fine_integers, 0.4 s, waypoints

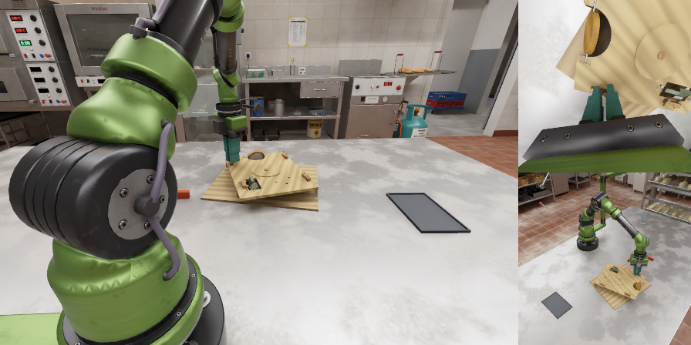R 479 -63 59, 0 0 -100, -79 -62 0, 12. Camera -174 -122 314, 90 -2 -43, -3 -100 -1
47861,-6317,5894,28233,-13721,40,1156

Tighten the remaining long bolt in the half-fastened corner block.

47838,-6287,5892,28273,-13645,45,386
